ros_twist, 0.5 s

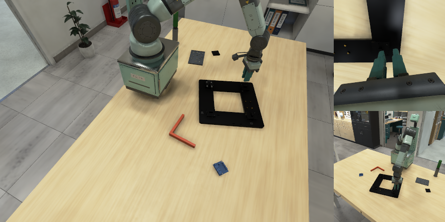R 467 201 75, 5 2 -100, -49 87 0, 19. Camera 394 -654 743, -26 55 -79, 91 42 -1

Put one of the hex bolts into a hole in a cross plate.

twist: {linear: {x: -0.113, y: 0.083, z: 0.033}, angular: {x: 0.21, y: -0.18, z: 0.98}}
gripper: {position: 0.012}
